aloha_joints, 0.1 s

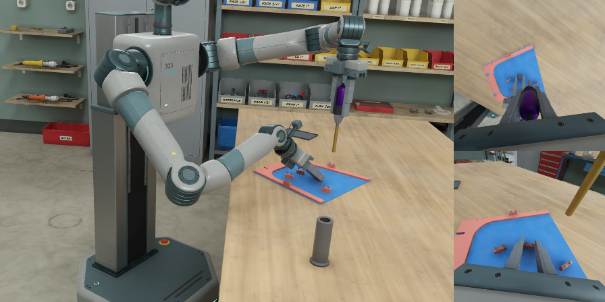R joints 52 15 -67 106 -139 58 18, 606 169 22, 37 69 -62, 88 -47 0, 28. L joints 104 29 -86 85 -78 101 -50, 656 155 259, 0 -1 -100, 95 -31 0, 34. Torso joints 593. Base. Camera 1167 -1331 632, -50 80 -33, 84 54 6
[1.823, 0.505, -1.507, 1.489, -1.363, 1.764, -0.875, 0.26, 0.904, 0.262, -1.175, 1.845, -2.424, 1.018, 0.310, 0.22, 0.593, 0.000, 0.000, 0.000]

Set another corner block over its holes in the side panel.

[1.824, 0.505, -1.506, 1.489, -1.362, 1.765, -0.874, 0.00, 0.916, 0.262, -1.168, 1.855, -2.415, 1.033, 0.317, 0.00, 0.593, 0.000, 0.000, 0.000]
